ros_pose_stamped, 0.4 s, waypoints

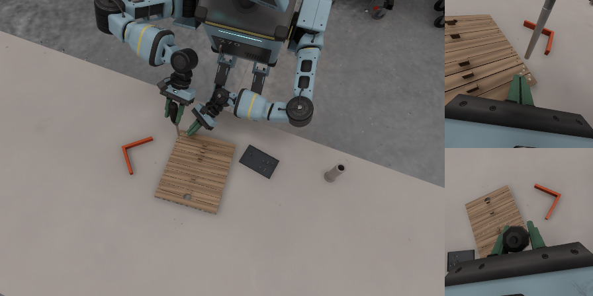R 552 -144 980, 54 -9 -84, -17 -98 0, 35. L 507 -108 799, 66 -50 -56, -60 -80 0, 2. Base. Camera 1010 139 1811, -42 -8 -90, -28 96 5
right_pose: {position: {x: 0.5516, y: -0.1444, z: 0.9799}, orientation: {x: 0.954, y: -0.084, z: 0.286, w: 0.024}}
right_gripper: {position: 0.0350}
left_pose: {position: {x: 0.5069, y: -0.1082, z: 0.7993}, orientation: {x: 0.838, y: -0.282, z: 0.442, w: 0.149}}
left_gripper: {position: 0.0016}
base: {forward: 0.0000, left: 0.0000, turn_left: 0.000}

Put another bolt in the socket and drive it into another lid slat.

right_pose: {position: {x: 0.5381, y: -0.1236, z: 0.9998}, orientation: {x: 0.954, y: -0.085, z: 0.286, w: 0.025}}
right_gripper: {position: 0.0001}
left_pose: {position: {x: 0.5148, y: -0.1159, z: 0.8120}, orientation: {x: 0.837, y: -0.154, z: 0.516, w: 0.099}}
left_gripper: {position: 0.0000}
base: {forward: 0.0001, left: 0.0002, turn_left: 0.000}
